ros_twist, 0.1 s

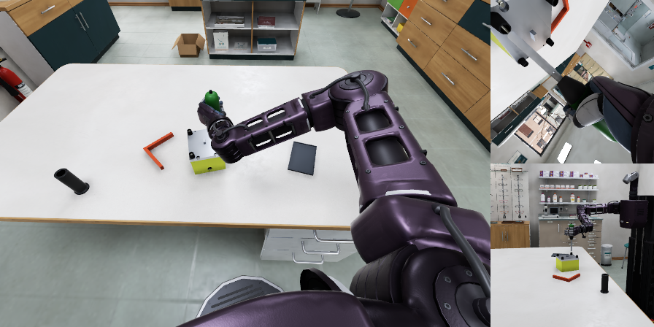R 608 -101 1013, 82 -56 -10, 55 83 -11, 0, tips 13 35 101, 18 38 104, 4 31 102, -10 38 102, -24 40 91. Base. Head -18 54. Camera 120 -25 1392, 56 -18 -81, -31 -95 0

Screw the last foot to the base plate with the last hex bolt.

twist: {linear: {x: -0.005, y: 0.004, z: -0.011}, angular: {x: 0.00, y: 0.00, z: 0.00}}
gripper: {position: 0.000}
thumb: {thumb_x: 0.000, thumb_y: 0.000, thumb_z: 0.000}
index: {index_x: 0.000, index_y: 0.000, index_z: 0.000}
middle: {middle_x: 0.000, middle_y: 0.000, middle_z: 0.000}
ring: {ring_x: 0.000, ring_y: 0.000, ring_z: 0.000}
little: {little_x: 0.000, little_y: 0.000, little_z: 0.000}
cmd_vel: {linear: {x: 0.000, y: 0.000}, angular: {z: 0.00}}
head: {pan: 0.00, tilt: 0.00}
